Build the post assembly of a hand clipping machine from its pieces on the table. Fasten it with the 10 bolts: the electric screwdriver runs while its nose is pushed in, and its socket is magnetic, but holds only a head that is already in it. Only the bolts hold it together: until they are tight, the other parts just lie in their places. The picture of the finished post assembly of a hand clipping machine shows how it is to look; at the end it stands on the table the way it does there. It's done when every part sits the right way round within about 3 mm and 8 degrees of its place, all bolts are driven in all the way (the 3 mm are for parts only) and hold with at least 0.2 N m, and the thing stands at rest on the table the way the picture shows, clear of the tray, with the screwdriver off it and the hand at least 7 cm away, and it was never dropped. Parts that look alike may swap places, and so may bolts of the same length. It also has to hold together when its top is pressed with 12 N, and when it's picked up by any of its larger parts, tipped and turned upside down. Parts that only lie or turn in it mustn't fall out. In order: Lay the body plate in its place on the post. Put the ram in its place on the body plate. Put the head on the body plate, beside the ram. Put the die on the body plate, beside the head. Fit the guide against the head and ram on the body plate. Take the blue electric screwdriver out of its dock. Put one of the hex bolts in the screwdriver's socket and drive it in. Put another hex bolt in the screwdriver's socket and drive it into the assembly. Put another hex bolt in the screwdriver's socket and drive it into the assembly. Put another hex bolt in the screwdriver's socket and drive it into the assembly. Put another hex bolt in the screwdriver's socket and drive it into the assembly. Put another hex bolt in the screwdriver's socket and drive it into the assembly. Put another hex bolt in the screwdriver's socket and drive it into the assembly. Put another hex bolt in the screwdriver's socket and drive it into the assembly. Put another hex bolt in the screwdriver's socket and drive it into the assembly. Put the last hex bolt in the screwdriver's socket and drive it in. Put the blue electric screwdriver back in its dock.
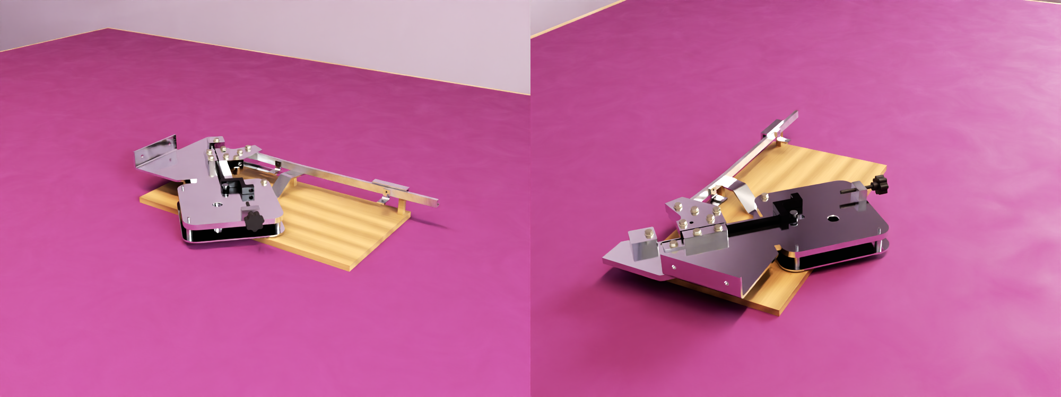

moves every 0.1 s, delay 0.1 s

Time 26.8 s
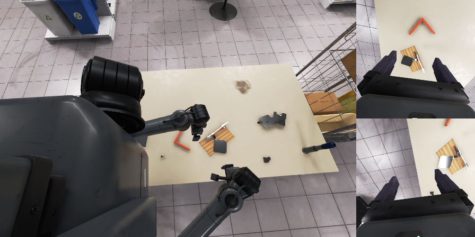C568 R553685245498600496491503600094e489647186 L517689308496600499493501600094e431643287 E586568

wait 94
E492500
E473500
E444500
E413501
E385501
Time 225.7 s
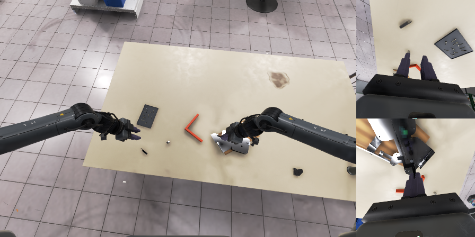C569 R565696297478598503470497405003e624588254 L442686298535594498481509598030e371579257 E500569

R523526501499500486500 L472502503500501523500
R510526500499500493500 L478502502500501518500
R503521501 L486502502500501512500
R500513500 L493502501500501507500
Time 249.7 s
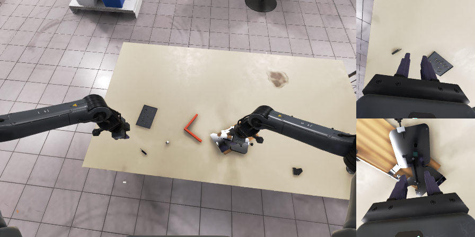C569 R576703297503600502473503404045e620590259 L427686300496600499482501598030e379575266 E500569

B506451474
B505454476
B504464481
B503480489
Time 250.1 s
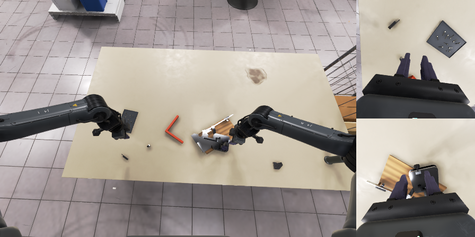C569 R577702297504600502473503404045e621590258 L428686300496600499482501598030e380576267 E500569

hold
hold
hold
hold
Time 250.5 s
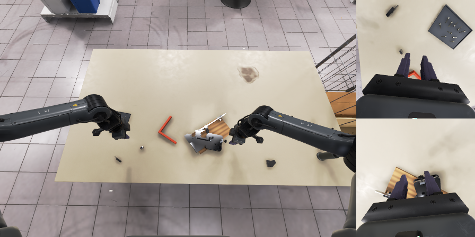C569 R576703297503600502473503404045e619590259 L427686300496600499482501598030e379576266 E500569

hold
hold
hold
hold
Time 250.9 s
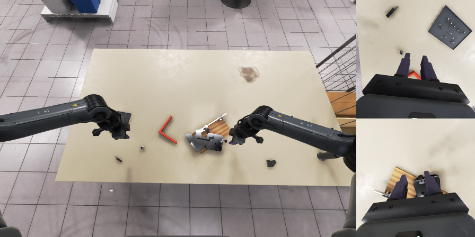C569 R576703297503600502473503404045e619590259 L427686300496600499482501598030e378576266 E500569

hold
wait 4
R500500500500500500506
R505501497
R512501493500498501510
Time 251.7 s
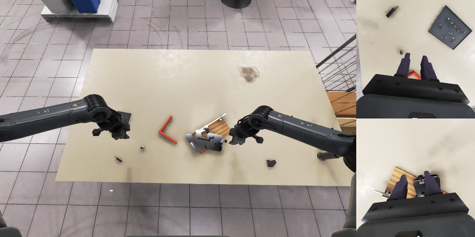C569 R576702297503600502473503404045e619590259 L428686300496600499482501598030e378576266 E500569

R523501487500496502500
R533501482500496502509
R539501480500495503500
R541502478501494504508
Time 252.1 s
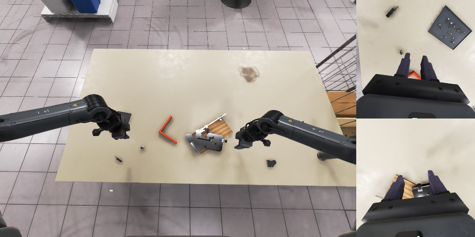C569 R586703292501600502477503403063e626588252 L427686300496600499482501598030e378576266 E500569

R542502477501494503500
R543501477500494503509
R542501477501494503500
R541502476501494503508
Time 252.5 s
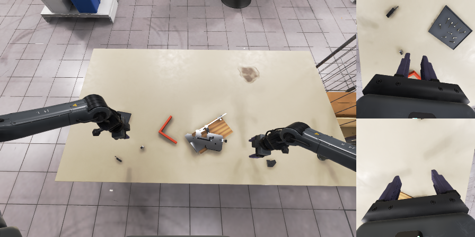C569 R604704283496600503486502401080e635583238 L428686300496600499482501598030e378575266 E500569

R542503475501494503500
R543502476501494504506
R541505479501495503500
R534511482501496502500
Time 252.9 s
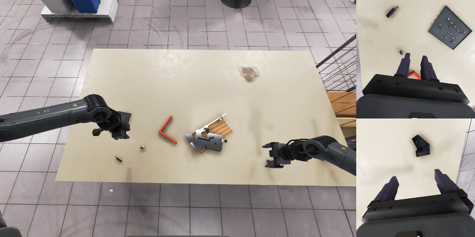C569 R623705272490599504495503400094e640579225 L427686300496600499482501598030e378576266 E500569

R520516489500497501500e499503503
R507517496
R501510502
R500504500
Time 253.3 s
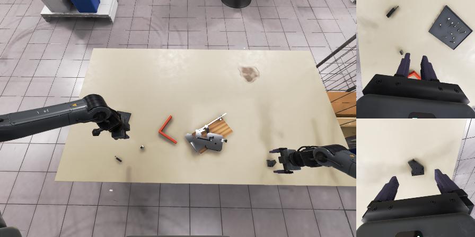C569 R633710267488599504500504400094e640580225 L428686300496600499482501598030e378575266 E500569

hold
hold
hold
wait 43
R500500499500501499485
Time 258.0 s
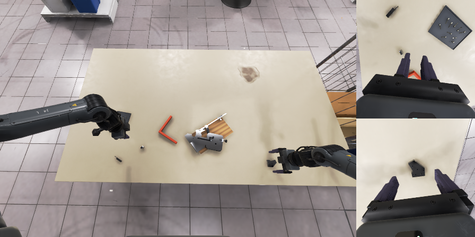C569 R633711267488599504500504400094e640580226 L428686300496600499482501598030e378575266 E500569

R499499497500502495500
R499498495500503492469
R499498496500503491500
R499498497500503493500
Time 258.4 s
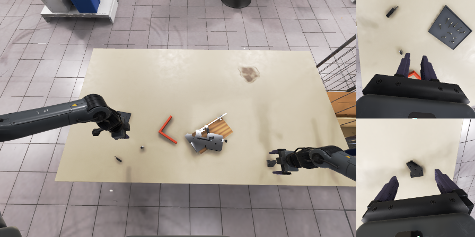C569 R632711266497600504497504400094e640580225 L427686300496600499482501598030e378575266 E500569

R500499499500501496500
hold
hold
hold
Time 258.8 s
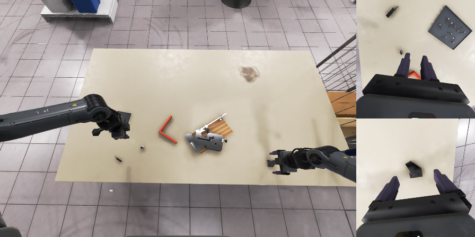C569 R632710265502600504495504400082e640579224 L428686300496600499482501598030e378575266 E500569

hold
hold
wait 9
R499503500500501500493
R499510501
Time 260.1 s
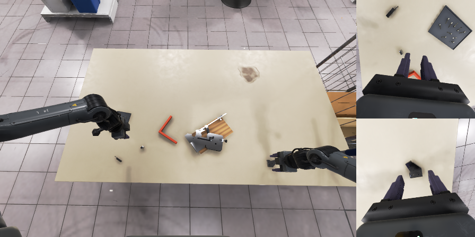C569 R632710265502600504495504400063e640580224 L428686300496600499482501598030e378575266 E500569

R499515501
R499515500500500500493
R500513499500500500493
R501509499500500500500
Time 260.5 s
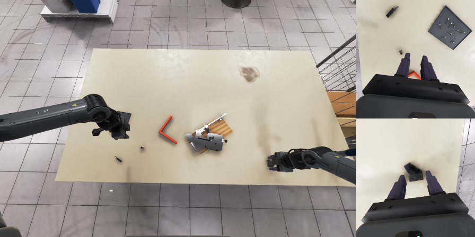C569 R632716265502600504495504400049e639583227 L427686300496600499482501598030e378575266 E500569

R501505499
R500502500
hold
R500500500500500500493
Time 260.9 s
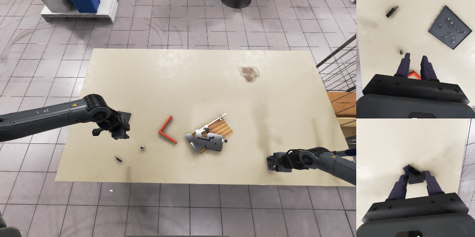C569 R632718265502600503495504400049e638585229 L428686300496600499482501598030e378575266 E500569

hold
R500500500500500500493
hold
R500500500500500500493
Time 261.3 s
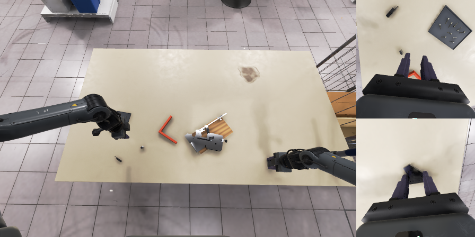C569 R632718265502600504495504400038e638585229 L427686300496600499482501598030e378575266 E500569

hold
hold
R500500500500500500504
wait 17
R500499500
R500494500
R500487500
R500475499
R498466499
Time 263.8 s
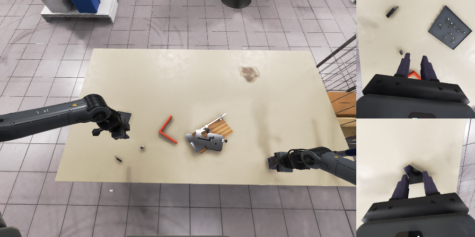C569 R632716265502600504495504400038e639583227 L427686300496600499482501598030e378575266 E500569

R491462503500496500500
R483465509500492500500
R470478513499488500500
R460492515499484500500
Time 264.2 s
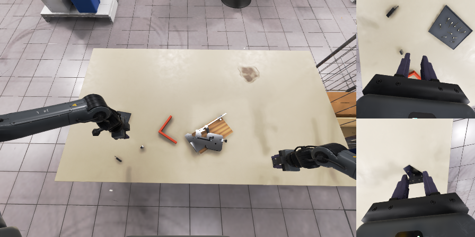C569 R628700267502600504501504400038e642575220 L428686300496600499482501598030e378575266 E500569

R455499516500483500500e492507527
R455501517500483500500
R456500517500482500500
R456499516500482500500
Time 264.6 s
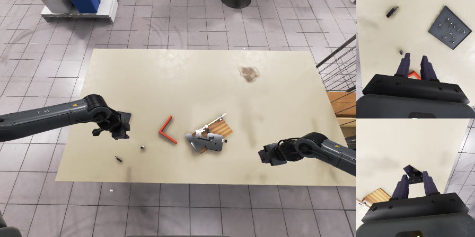C569 R609699274501600504525503403038e639578230 L427686300496600499482501598030e378576266 E500569

R456500517500483500500
R457502518500483500500
R457502519500483500500e478509536
R457502519500483500500
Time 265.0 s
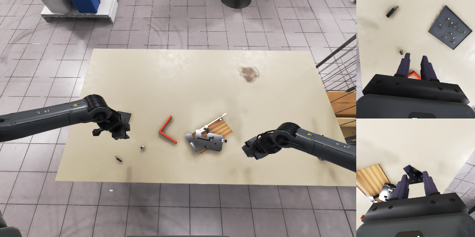C569 R589699282500600504550503414038e632584243 L427686300496600499482501598030e378576266 E500569

R457500518500483500500
R456499516500483500500
R456499518500483500500
R456500519500483500500
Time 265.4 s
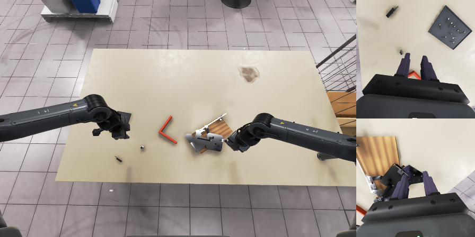C569 R570699290499600504571503430038e621587258 L428686300496600499482501598030e378576266 E500569

R456500520500483500500e463504531
R456500520500483500500
R457500519500483500500
R458500518500483500500
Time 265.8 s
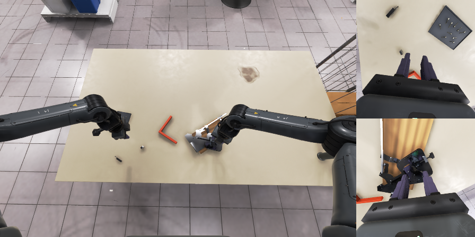C569 R550699298499600504587503451038e605590271 L427686300496600499482501598030e378575266 E500569

R458502517500483500500
R460506515500484500500
R472514510500489500500
R487521505500494500500
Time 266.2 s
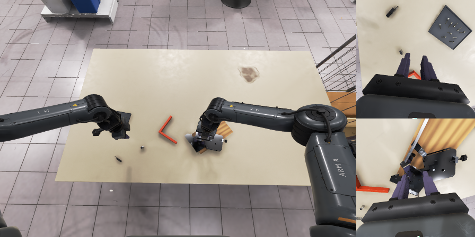C569 R531701306498600503597503474038e587592280 L427686300496600499482501598030e378575266 E500569

R497521501
R500516499
R499508499
hold
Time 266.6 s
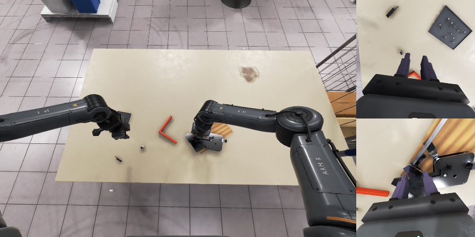C569 R527709307498600502598503480038e581597280 L428686300496600499482501598030e378575266 E500569

hold
hold
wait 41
R499501501
R497504501500500501500
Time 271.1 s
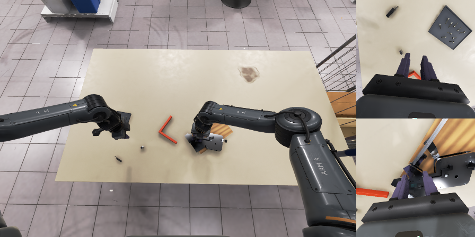C569 R527710307498600503598503479038e581598280 L428686300496600499482501598030e378575266 E500569

R497506501
R499505501
hold
R501501501
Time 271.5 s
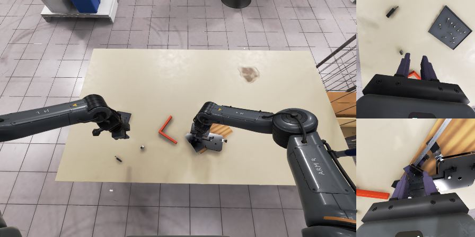C569 R526712307497600503598504479038e579599279 L427686300496600499482501598030e378575266 E500569

hold
hold
R500502500
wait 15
R501502499
R502502498
R503502497
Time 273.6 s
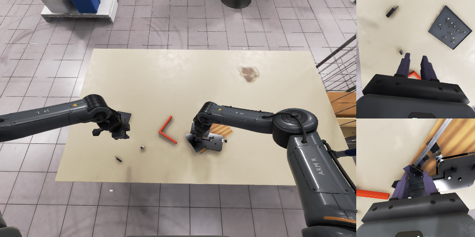C569 R526712307497600503598504480038e579599279 L427686300496600499482501598030e378575266 E500569

R505502496
R505502496
R503502496
R499501497
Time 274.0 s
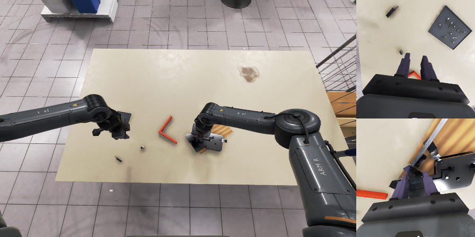C569 R527712306497600503598504479038e581599279 L428686300496600499482501598030e378575266 E500569

R498501498e497498502
R497501499
R498500501
R499500501
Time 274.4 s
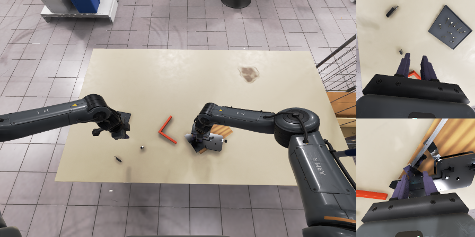C569 R527712306497600503598503480038e580598280 L428686300496600499482501598030e378575266 E500569

R500500501
R501500500
R501500499
R501500498
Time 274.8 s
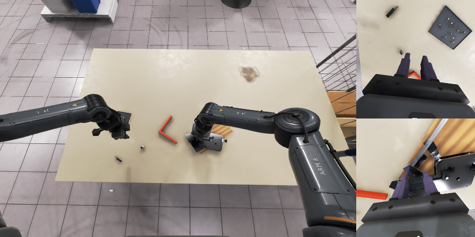C569 R527712306497600503598504479038e580598279 L427686300496600499482501598030e378575266 E500569

R500500498
R499500498500500500500
R498500498
R498500499
R498501500
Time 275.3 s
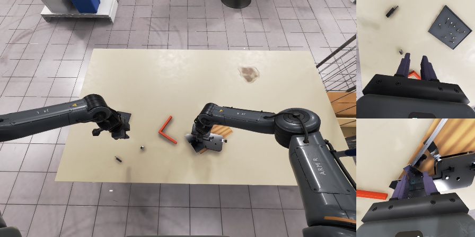C569 R527712306497600503598504479038e580598279 L428686300496600499482501598030e378575266 E500569

hold
R500502499
hold
hold
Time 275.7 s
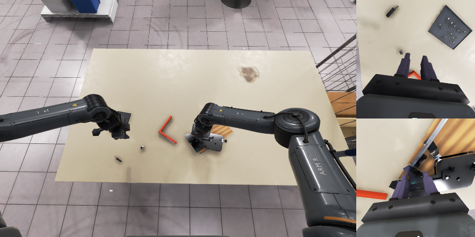C569 R527712306497600503598504480038e580598279 L428686300496600499482501598030e378575266 E500569

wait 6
R500502499500500500490
hold
R500502499500500500515
R500502499500500500507
hold
hold
hold
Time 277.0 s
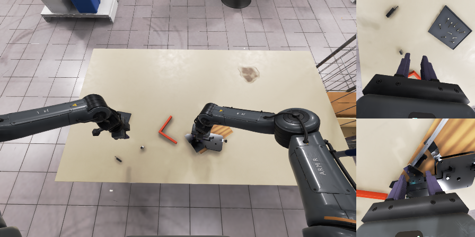C569 R527712306497600503598504480050e580599279 L427686300496600499482501598030e378575266 E500569

hold
hold
R499497500
R500492500500500500530
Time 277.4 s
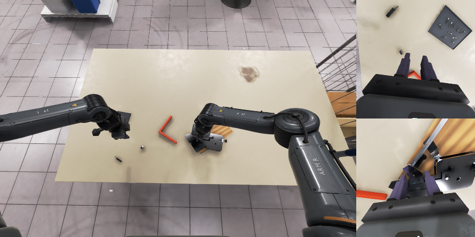C569 R527713306497600503598504480045e580599279 L428686300496600499482501598030e378575266 E500569

R500485500
R500478501
R500478501
R500484500
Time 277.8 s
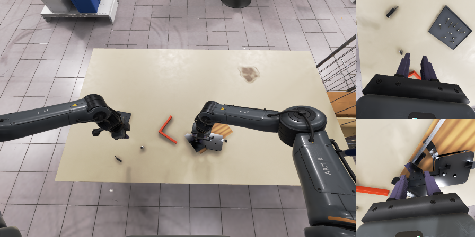C569 R527706306497600503598504480045e583595280 L428686300496600499482501598030e378575266 E500569

R499492499
R500497500
R500499500
hold
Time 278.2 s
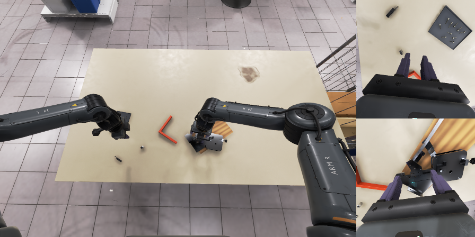C569 R527702306497600503598504480075e584593281 L427686300496600499482501598030e378575266 E500569

hold
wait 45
L500500500500500500503
R504498499500505500500 L502502499
R509496498500511500500 L504505498500501499512
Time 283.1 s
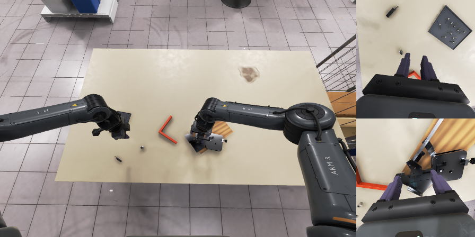C569 R527701306497600503598504479075e584593281 L428686300496600499482501598030e378575266 E500569

R517493498500519500500 L508509496500502498500
R524490498500528500500 L512514494500503498515
R529488497500533500500e529495488 L516519492500504498500
R529488496500535500500 L518522490500505497514
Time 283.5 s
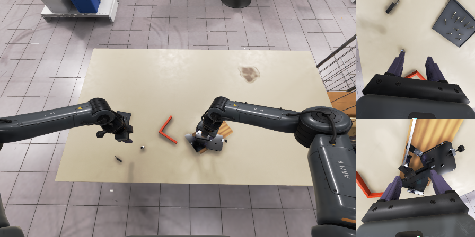C569 R536698305498600504585504447075e592592278 L432691298499600499486501599055e380578266 E500569

R529488495500535500500 L518523489500505496500
R529488495499535501500 L518525489500505496513
R530487495499535500500 L519525490501505496500
R530486496500535500500 L520525491501505496509
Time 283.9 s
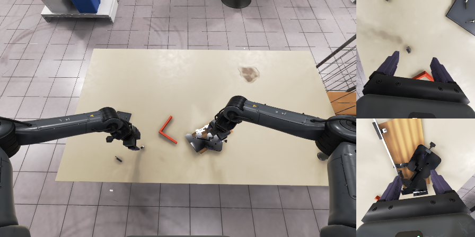C569 R550693303500600504546504411075e605591271 L440702293504600498494502600082e384585268 E500569

R529487496500535500500e524492484 L517523492500505497500e512514504
R528488496500533500500 L515519492500504497503
R522490498500526500500 L511513495501502498500
R515494499499518500500 L505508496501501499500
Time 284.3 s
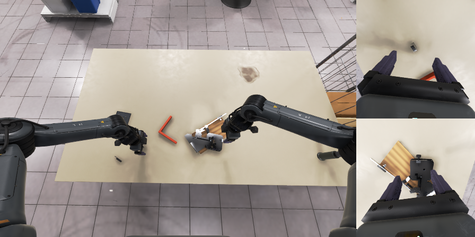C569 R563687301502600504496504400075e616588263 L447711290509600499500501600094e388592269 E500569

R508497499499510500500 L502503498500501499500
hold
L500500500
hold
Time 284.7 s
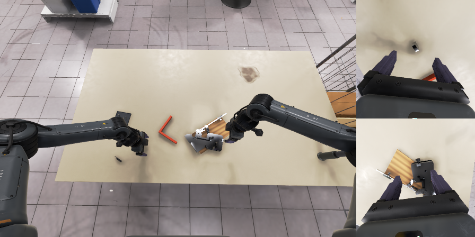C569 R567686300502600503484503401075e619587261 L448713289509600499501501600094e389593269 E500569

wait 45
L500500500500499500492
L498499500501494500500
L496497499501487499470
L493495498502477497500
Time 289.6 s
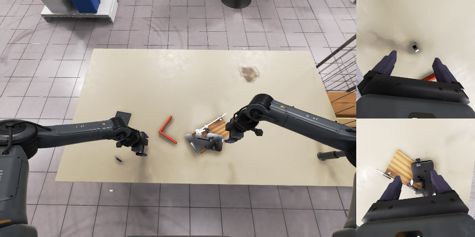C569 R567686300502600503484503401075e619587261 L448713289509600500497501600094e388594268 E500569

L491495498503470496460e478501480
L490495497502467494461
L492494498502468494467
L493495500501476495500
